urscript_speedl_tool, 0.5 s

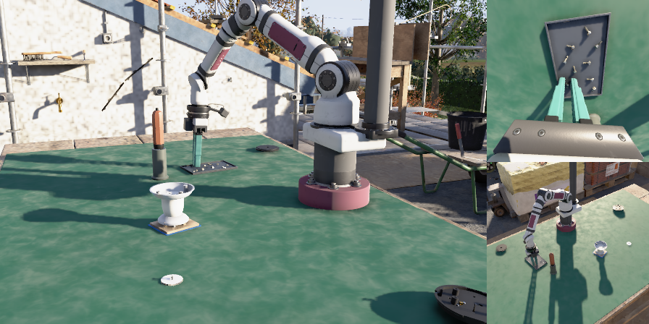R -144 373 1503, -7 100 -2, 30 0 -95, 11. Camera 391, 0 24 97, 100 1 0

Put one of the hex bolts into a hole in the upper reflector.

speedl(in_tool([0.000, -0.001, 0.006, 0.00, 0.00, 0.00]), a=5)
rq_move(254)
